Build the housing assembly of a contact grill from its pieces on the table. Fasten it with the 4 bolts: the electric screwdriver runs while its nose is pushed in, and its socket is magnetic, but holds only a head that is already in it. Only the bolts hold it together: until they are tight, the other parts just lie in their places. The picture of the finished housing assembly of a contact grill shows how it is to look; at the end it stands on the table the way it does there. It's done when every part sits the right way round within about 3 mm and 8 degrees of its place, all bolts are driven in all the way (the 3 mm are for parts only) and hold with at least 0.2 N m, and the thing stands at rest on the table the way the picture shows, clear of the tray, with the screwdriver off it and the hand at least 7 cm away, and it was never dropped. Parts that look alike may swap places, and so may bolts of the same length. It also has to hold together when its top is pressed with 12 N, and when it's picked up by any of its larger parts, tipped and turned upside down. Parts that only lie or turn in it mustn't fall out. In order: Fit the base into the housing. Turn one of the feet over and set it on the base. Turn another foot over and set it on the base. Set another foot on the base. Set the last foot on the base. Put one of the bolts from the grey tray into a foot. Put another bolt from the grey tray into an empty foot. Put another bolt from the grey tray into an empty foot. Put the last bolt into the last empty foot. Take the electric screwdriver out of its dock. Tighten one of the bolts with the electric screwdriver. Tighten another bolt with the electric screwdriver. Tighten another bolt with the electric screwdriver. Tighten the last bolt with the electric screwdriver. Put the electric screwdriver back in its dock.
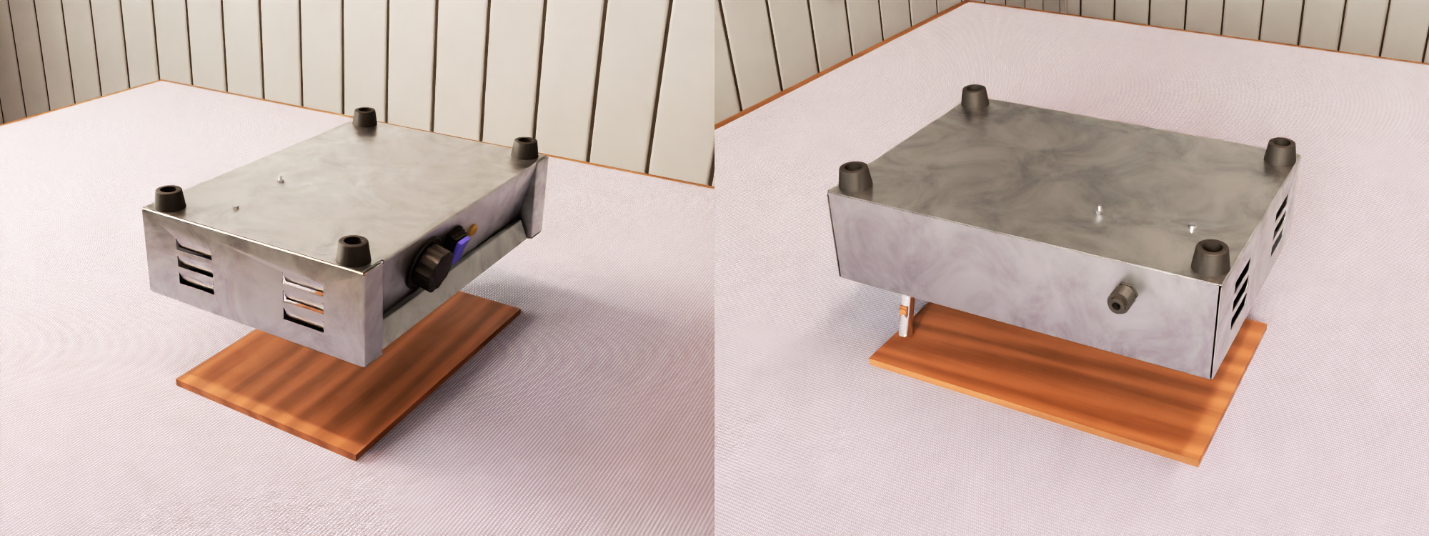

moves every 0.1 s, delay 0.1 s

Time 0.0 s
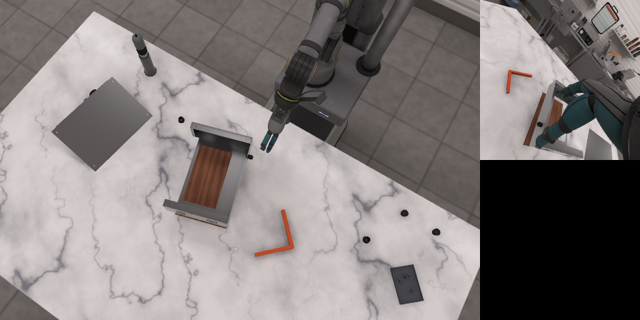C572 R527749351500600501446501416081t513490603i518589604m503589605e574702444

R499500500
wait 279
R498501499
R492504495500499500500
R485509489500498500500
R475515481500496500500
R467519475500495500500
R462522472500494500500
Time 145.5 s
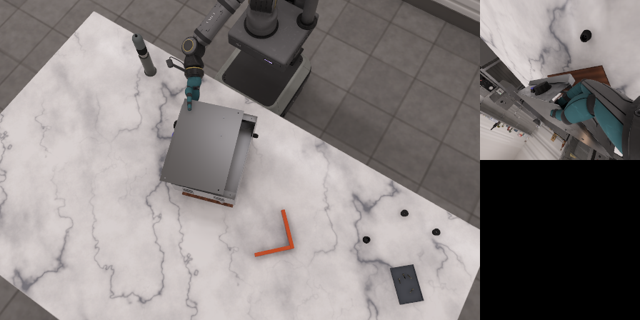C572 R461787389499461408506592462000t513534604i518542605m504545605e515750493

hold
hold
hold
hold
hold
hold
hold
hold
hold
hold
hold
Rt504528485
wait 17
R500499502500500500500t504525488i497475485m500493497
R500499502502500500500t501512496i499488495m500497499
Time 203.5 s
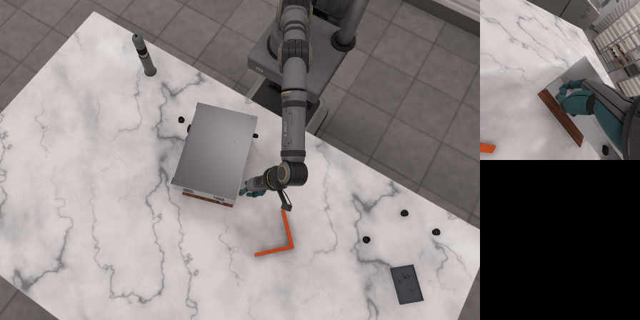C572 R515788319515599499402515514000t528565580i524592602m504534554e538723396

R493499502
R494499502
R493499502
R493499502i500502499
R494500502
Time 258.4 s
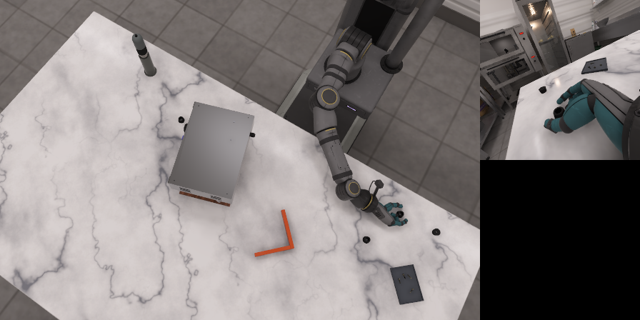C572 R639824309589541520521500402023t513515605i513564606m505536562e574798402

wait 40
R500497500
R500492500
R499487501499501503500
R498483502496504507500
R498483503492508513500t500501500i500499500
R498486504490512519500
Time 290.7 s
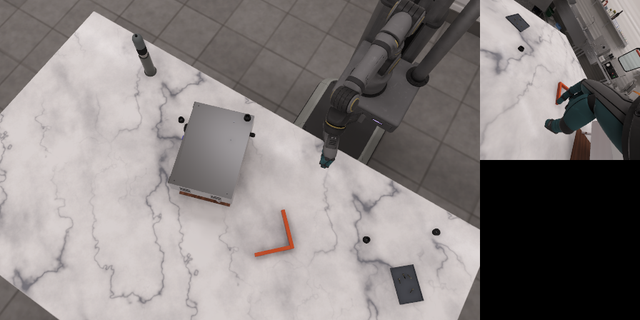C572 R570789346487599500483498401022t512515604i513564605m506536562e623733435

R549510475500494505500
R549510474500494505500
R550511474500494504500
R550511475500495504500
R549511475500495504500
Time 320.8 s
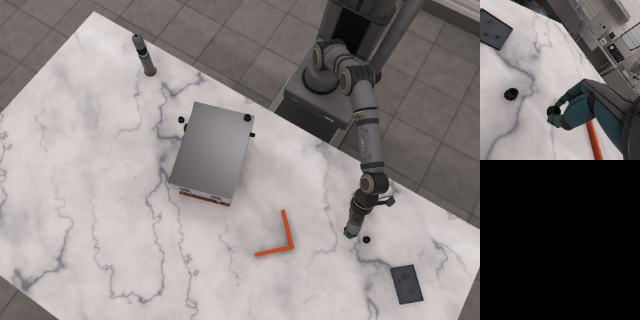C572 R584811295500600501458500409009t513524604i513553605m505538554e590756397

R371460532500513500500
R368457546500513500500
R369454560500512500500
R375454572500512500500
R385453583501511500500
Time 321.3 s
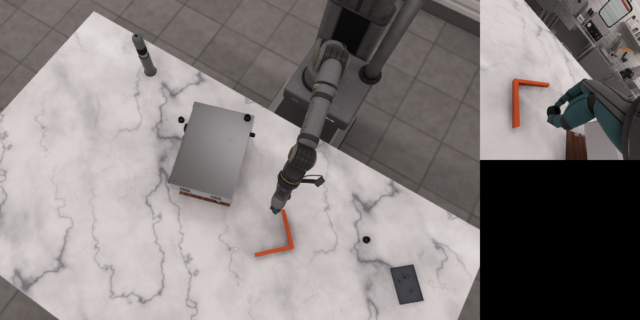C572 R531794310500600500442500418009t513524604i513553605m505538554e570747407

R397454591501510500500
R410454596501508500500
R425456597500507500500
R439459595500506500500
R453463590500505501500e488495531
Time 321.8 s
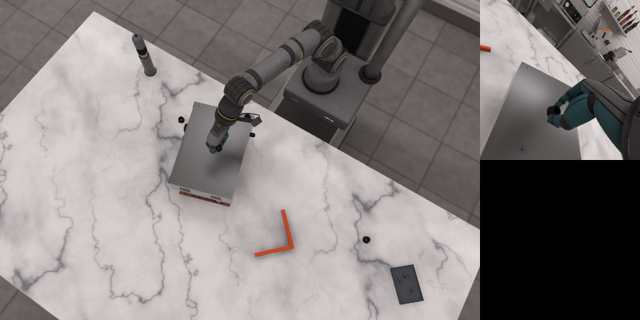C572 R483772356501600500430501429009t513524604i513553605m505538554e558742424

R464467581501504501500
R475472571501503500500
R483478557501503500500
R489484543
R493489528t501506498
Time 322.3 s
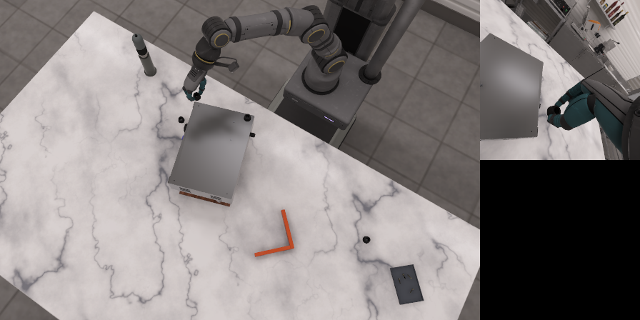C572 R469758389500600500426500433009t513524604i513553605m505538554e554740435

R497494514
hold
Rt501506499
hold
hold
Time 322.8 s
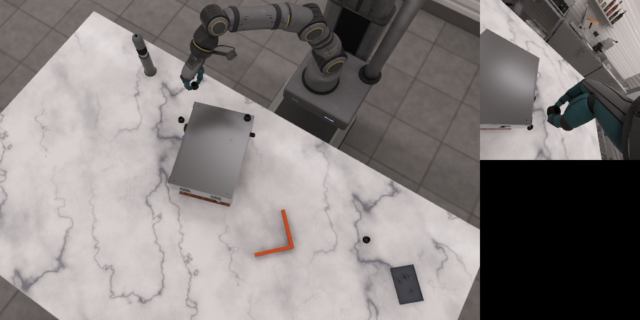C572 R468756395500600501426500433009t513524604i513553605m505538554e553740437

hold
hold
hold
R499504500
R499509500
R499517500
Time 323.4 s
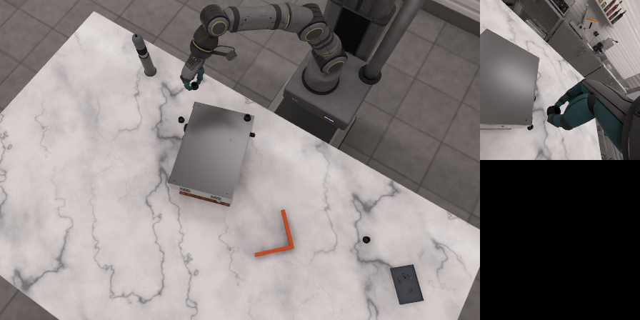C572 R468756394500600501426500433009t513524604i513553605m505538554e554740437

R500523500
R500528500
R500529500
R500529500
R499528499
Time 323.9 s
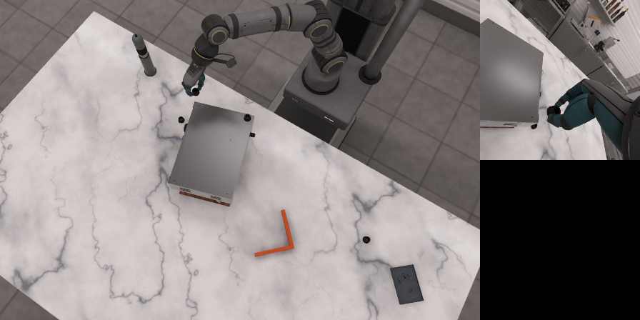C572 R468767395500600501426500433009t513524604i513553605m505538554e557738438

R500524499
R500519500
R500511500
Rt500506498
hold
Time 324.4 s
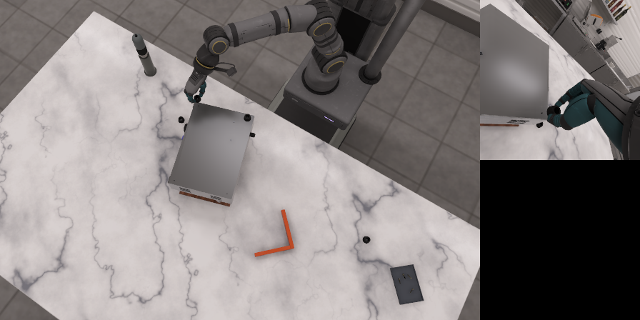C572 R468777395500600501426500433009t513524604i513553605m505538554e559737439

hold
hold
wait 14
Rt500505499
hold
R501505497
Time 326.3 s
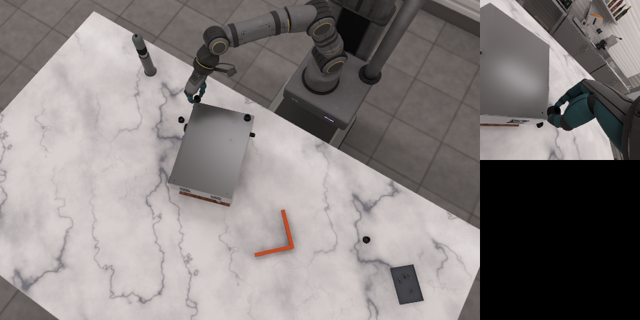C572 R468777394500600501426500433008t513524604i513553605m505538554e559737439

R502511494
R502514492t501506499i501493498
R502514493
R501512496
R500510498
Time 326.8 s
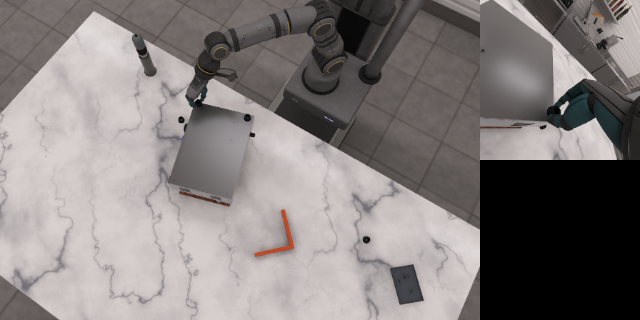C572 R468782392500600501426500433009t513524604i513553605m505538554e559737439

hold
hold
R500501500
hold
R500500500
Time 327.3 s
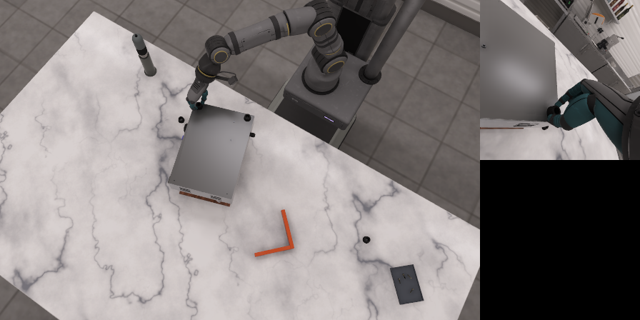C572 R468784392500600501426500433009t513524604i513553605m505538554e559737438

Rt500507498
hold
hold
hold
hold
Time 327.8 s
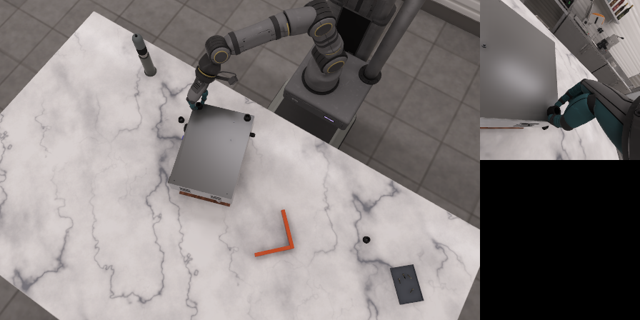C572 R469784392500600501426500433008t512524604i513553605m505538554e559737439

hold
Rt501505499i501495499
Rt500502500i500498500
Rt500499500i500501500
Rt500499500i500501500
Rt500498500i500502500
Rt500497500i500502500
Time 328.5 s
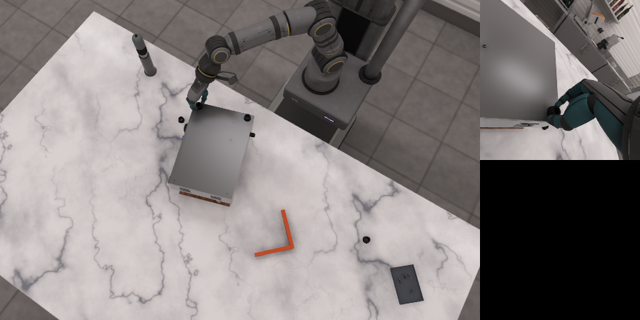C572 R469784392500600501426500433011t512523604i513554605m505538554e559737439

Rt500494500i500506500m500500501
Rt500494500i499508500m500499504
Rm500500505
Rm500500505
Rm500500505
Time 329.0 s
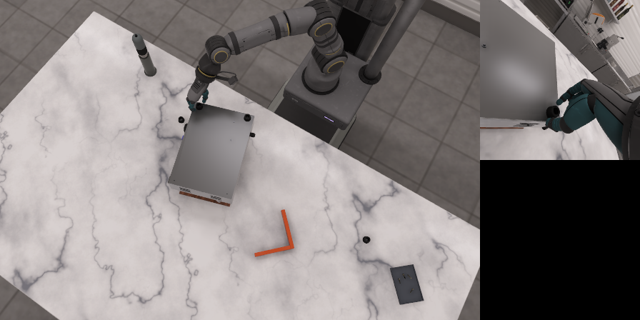C572 R469784392500600501426500433019t512517604i513561606m505537556e559737439

hold
Rm500500502
Rm500500501
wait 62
R500497500
R500492500
R496487502500499499500
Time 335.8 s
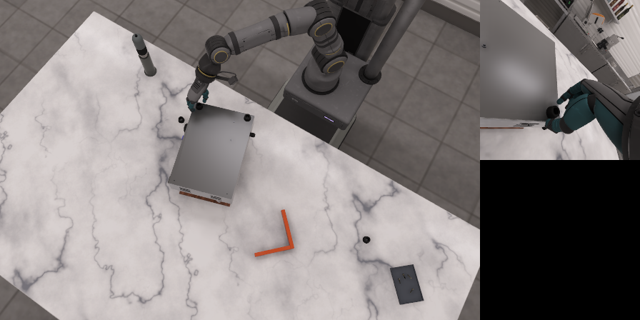C572 R469784392500600501426500433022t512516604i512563606m505537562e559737439

R490485504500497499500i500499500
R479492508500493500500
R470505511500490500500
R467521512500489500500
R470533510500490500500
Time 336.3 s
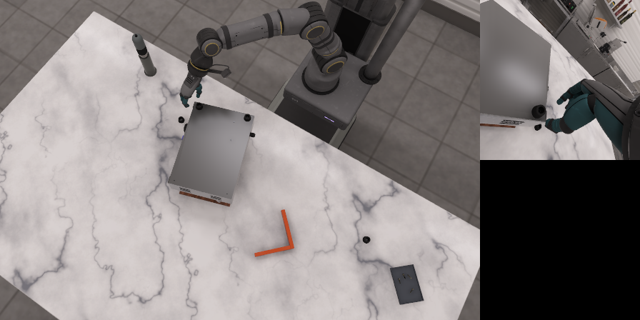C572 R462780394500600501431501428021t512516604i512563606m505537562e552740438

R476541508500492500500
R481544506499494500500
R483544505499495500500
R485544505500495500500
R486542505500495500500
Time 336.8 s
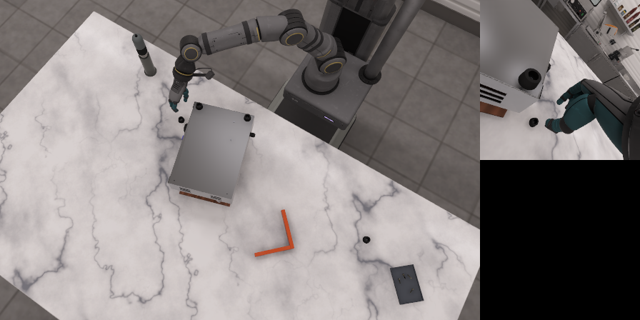C572 R452796398501600500440501420021t512516604i512563606m505537562e540749439

R488540504500496500500
R491531503
R495521502
R499510500500499501500
R500504499
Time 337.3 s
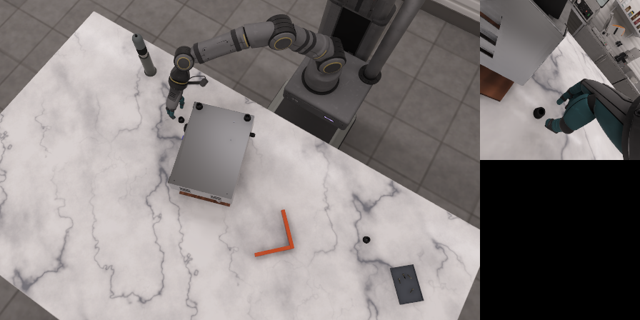C572 R446814400501600500445501417021t512516604i512563606m505537562e533755440

hold
R500500500
hold
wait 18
R501504498
R503509496
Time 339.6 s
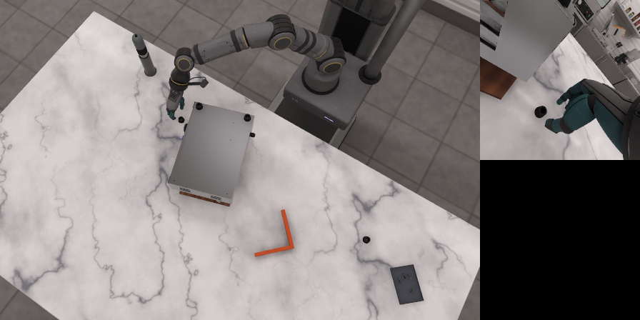C572 R446815400500600500446501416021t512516604i512563606m505537562e533755440

R504513495
R505515494
R503514496
R502513498
R500511500
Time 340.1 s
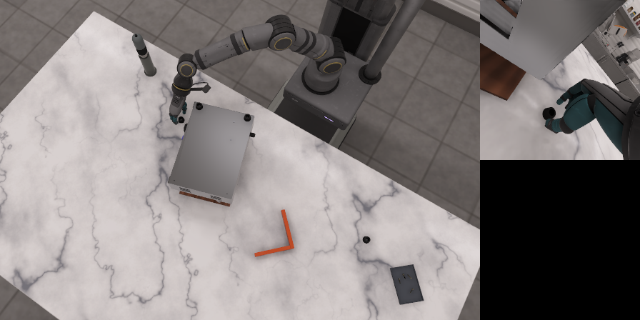C572 R448821398500600500445501416021t512516604i512563606m505537562e533755439

R500510500
hold
R500503500
hold
hold
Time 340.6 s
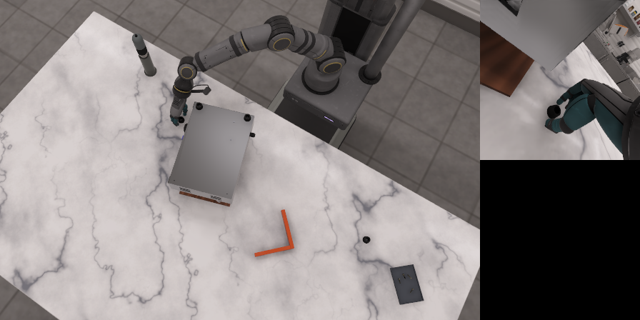C572 R448825398500600500445501416021t512516604i512563606m505537562e532756439

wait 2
Rt500503500i500496500
Rt500505500i500494500
Ri500494500
Rt500504500i500493500
Rt500504500i500493500
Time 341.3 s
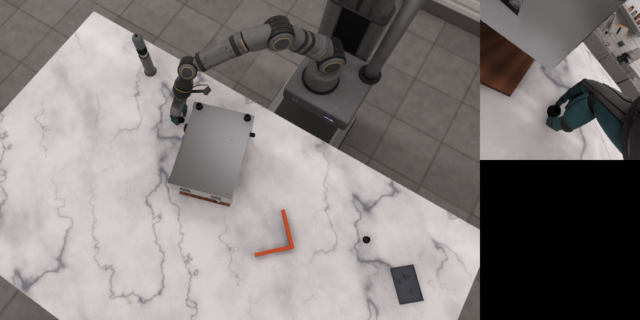C572 R448825398500600500446501416015t512519604i513558606m505537562e532756439

Rt500504500i500493500
Rt500504500i501493500
Rt501503499i501495498
Rt501507498i502492497m500500498
Rm500500497
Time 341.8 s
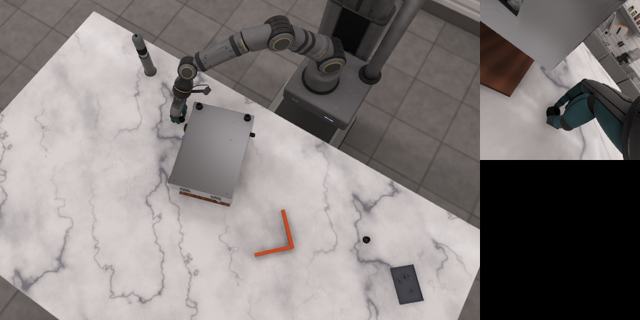C572 R448825398500600500446501416010t512521605i513552606m505537562e532756439

Rt501509498i501492498
Rm500500497
hold
Rm500500497
hold
Rm500500497
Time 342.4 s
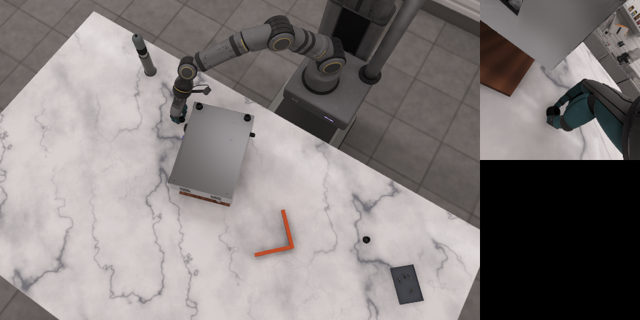C572 R448825398500600500446501416010t513522604i513552606m505537557e532756439

hold
hold
Rm500500499
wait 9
R500498499e499498502
R500493499
R500486500e499486502
R500480500e500479501
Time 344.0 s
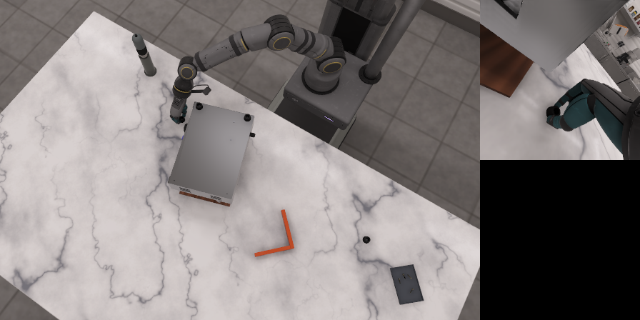C572 R448824398500600500446501416010t513522604i513552606m505537554e532755440

R500474500e499471500
R500470500e499468500
R500465500e499463500
R500461500e499459500
R500459500e498454500
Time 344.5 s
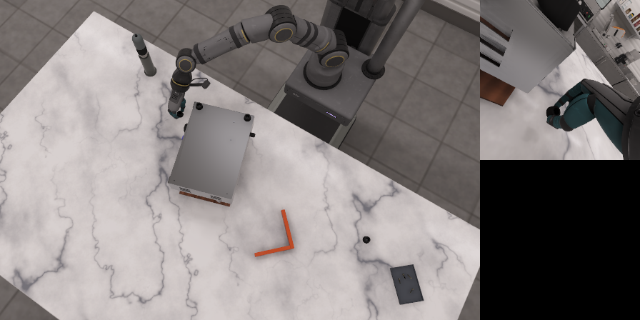C572 R448812398500600500445500416010t513522604i513552606m505537554e533744440

R499458500e496450500
R499458500e495447500
R499460499e493445500
R499463499e492443500
R499467499e491444500
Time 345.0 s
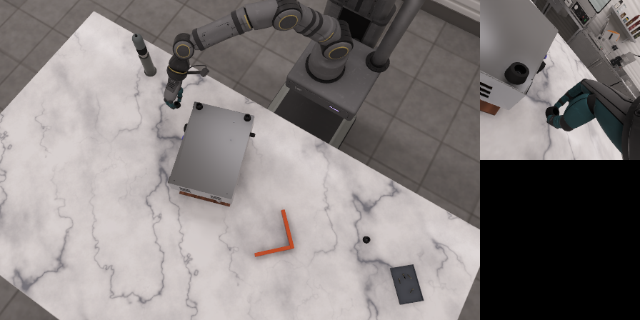C572 R448794398500600500445500416009t513522604i513551606m505537554e534730440

R499472500e490446500
R499477500e490450500
R499484500e490456500
R499491499e490465500
Re491474500
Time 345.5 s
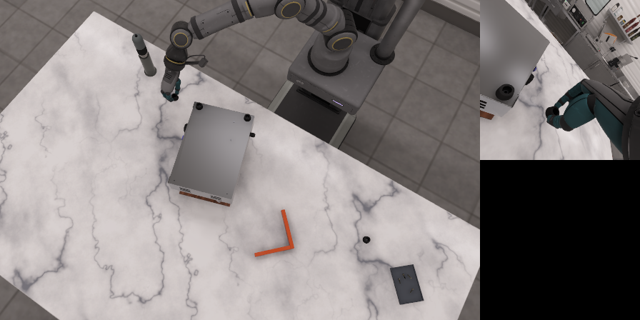C572 R448780398500600500445500416009t513522604i513551606m505537554e535717440

Re493482500
R499500500
hold
hold
hold
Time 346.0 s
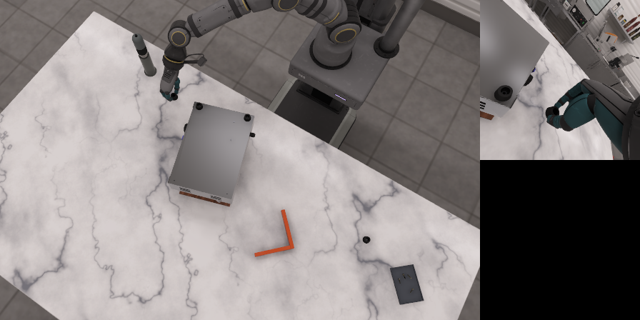C572 R448780398501600500445501416009t513522604i513551606m505537554e532711440

hold
B504495500
B513485500
B523473501
B529465501
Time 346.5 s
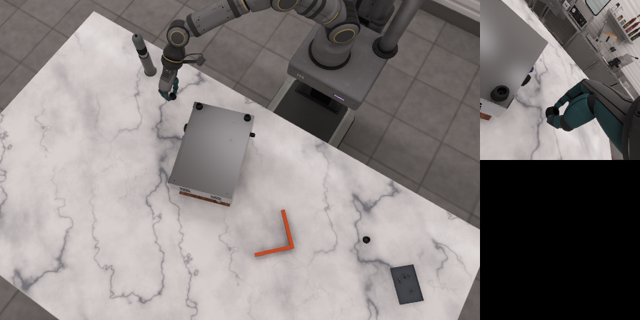C572 R446779398500600500445500416009t513522604i513551606m505537554e529711440

B530464501
B525471500
B515482500
hold
hold
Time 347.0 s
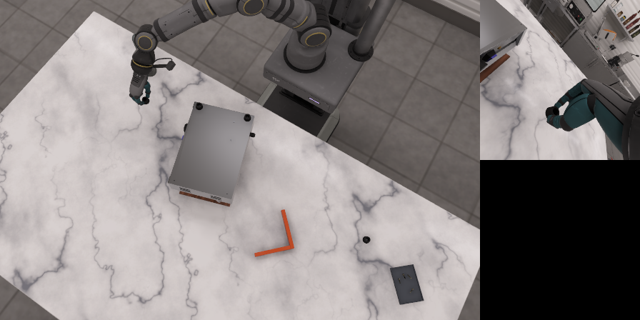C572 R424780395501600500446501416009t513522604i513551606m505537554e509711437

hold
hold
hold
hold
hold
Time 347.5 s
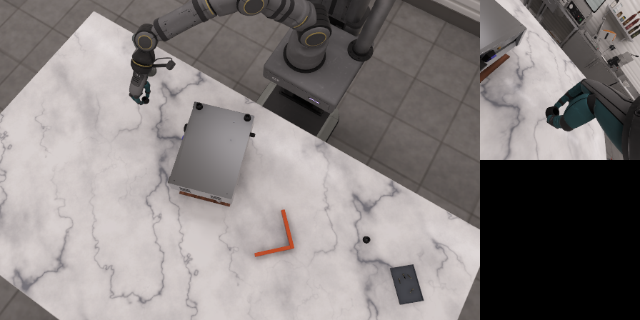C572 R425780395500600500446501416009t513522604i513551606m505537554e509711437

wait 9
R501500497
R504499490t502508499
R508498479
R513497467
R516497458t500508498
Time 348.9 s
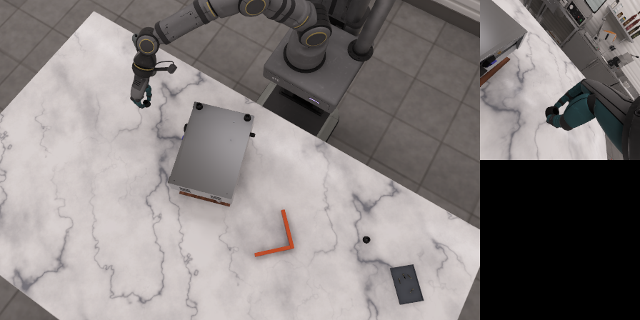C572 R427779390500600500446501416009t514523605i513551606m505537554e510710436

R518497453
R518496452
R519496452
R519495452
R520496452
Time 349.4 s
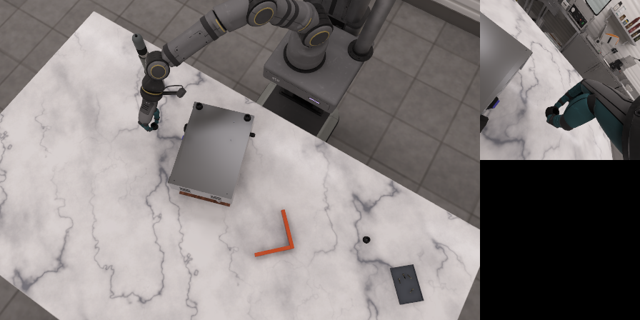C572 R435778369501600501446501416009t513523605i513551606m505537554e513709427

R519496453
R519496453
R518496453
R518497453
R518497454
